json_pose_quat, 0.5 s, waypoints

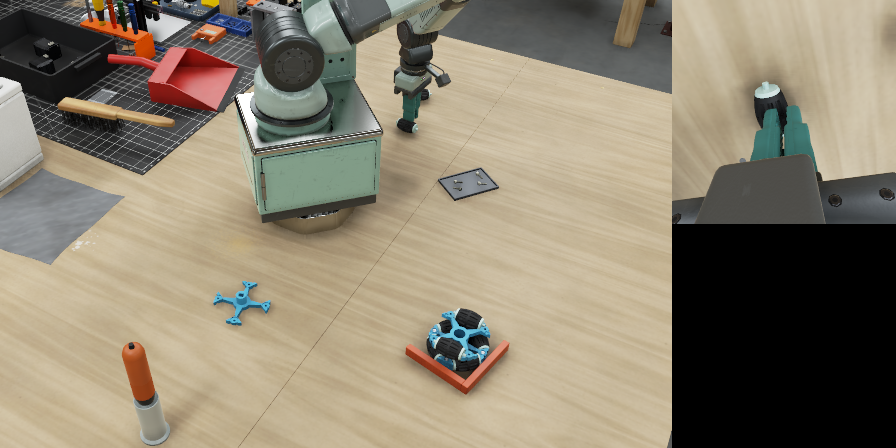R -217 310 44, 0 0 -100, -64 77 0, 7. Camera 1254 -290 1082, -72 20 -66, 27 96 0
{"arm": {"position": [-0.217, 0.310, 0.044], "rotation": [0.001, 0.339, -0.941, 0.001], "gripper": 0.007}}

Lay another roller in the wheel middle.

{"arm": {"position": [-0.186, 0.269, 0.044], "gripper": 0.009}}
